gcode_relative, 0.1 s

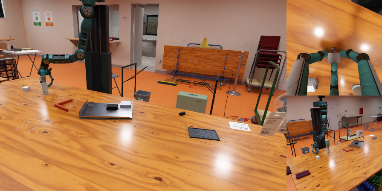R 194 -363 20, 0 0 -100, 46 89 0, 32, tips 0 -27 151, 22 13 151, -18 10 149. Base. Camera 1564 665 494, -93 -11 -34, -14 99 5

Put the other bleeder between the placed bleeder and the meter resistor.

G91 G1 X0.0 Y0.0 Z0.0 A0.0 B0.0 C0.0 S16.9
M100 (index) 0.8 -1.1 -0.3
